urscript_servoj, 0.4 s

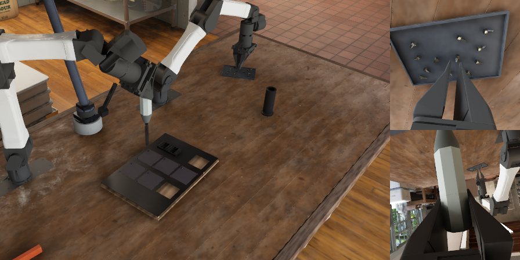R joints 45 0 88 50 57 -31, 280 30 245, 0 79 -62, -100 1 0, 34. L joints -81 47 60 73 90 20, 143 714 26, 1 -1 -100, -98 -18 0, 12. Camera 1034 -653 883, -51 62 -60, 75 66 4
servoj([0.7929, 0.0020, 1.5280, 0.8711, 0.9888, -0.5360]) # right
rq_move(140) # right
servoj([-1.4101, 0.8221, 1.0460, 1.2790, 1.5644, 0.3421]) # left
rq_move(216) # left

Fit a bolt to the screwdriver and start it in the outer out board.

rq_move(174) # right
servoj([-1.4185, 0.8225, 1.0741, 1.2437, 1.5644, 0.3718]) # left
